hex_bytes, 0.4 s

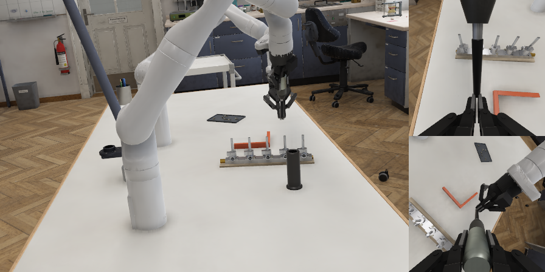R 224 363 1604, 5 86 51, 73 -38 57, 32. L 234 505 1716, -4 80 -59, -100 0 7, 2. Camera 623, -3 31 95, 100 10 0

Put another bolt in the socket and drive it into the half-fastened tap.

800800800800800800BDB7FD8077FF7FE7F6802CEC
